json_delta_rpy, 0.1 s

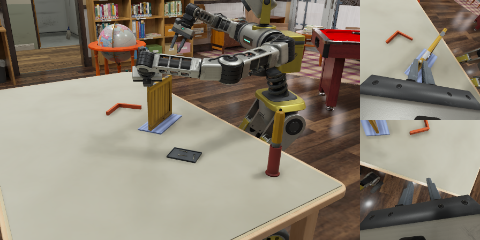R 388 -320 274, 42 0 -91, 78 -50 37, 34. L 566 129 222, -10 -79 -60, -99 12 0, 11. Base. Camera 653 1447 613, -15 -91 -39, -99 16 0

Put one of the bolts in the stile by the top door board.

{"left": {"grip": 0.19}}
